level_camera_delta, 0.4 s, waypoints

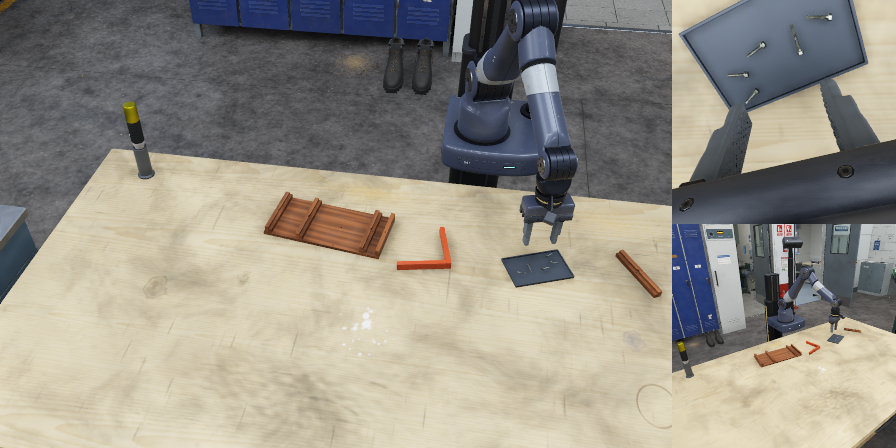R 462 1178 1248, 0 100 0, -100 0 -7, 56. Base. Camera 1256, -1 67 74, 100 2 0

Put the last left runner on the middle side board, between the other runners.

R661495466500482499500 B500500500
